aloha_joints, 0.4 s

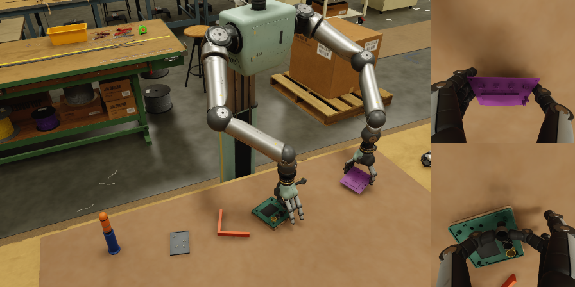R joints 55 32 -87 73 -61 -25 129, 525 -208 41, 6 0 -100, 99 -9 6, 18, tips 0 -21 129, 23 78 145, 0 15 130, -23 78 145. L joints 68 21 -107 56 -58 -3 -48, 576 203 49, -1 0 -100, 100 8 -1, 100, tips 0 61 145, 23 -54 147, 0 -56 147, -23 -58 147. Torso joints 894. Base. Camera 1294 -1003 1190, -69 42 -59, 55 84 -5
[1.184, 0.367, -1.875, 0.977, -1.012, -0.055, -0.841, 0.79, 0.000, 0.061, 0.145, 0.023, -0.054, 0.147, 0.000, -0.056, 0.147, -0.023, -0.058, 0.147, 0.953, 0.567, -1.517, 1.280, -1.070, -0.441, 2.249, 0.14, 0.000, -0.021, 0.129, 0.023, 0.078, 0.145, 0.000, 0.015, 0.130, -0.023, 0.078, 0.145, 0.894, 0.000, 0.000, 0.000]

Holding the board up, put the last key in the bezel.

[1.184, 0.367, -1.875, 0.977, -1.012, -0.054, -0.842, 0.68, 0.000, 0.051, 0.146, 0.023, -0.053, 0.147, 0.000, -0.051, 0.147, -0.023, -0.049, 0.148, 0.945, 0.561, -1.521, 1.265, -1.054, -0.442, 2.237, 0.03, 0.000, -0.016, 0.127, 0.023, 0.078, 0.145, 0.000, 0.009, 0.127, -0.023, 0.079, 0.145, 0.894, 0.000, 0.000, 0.000]
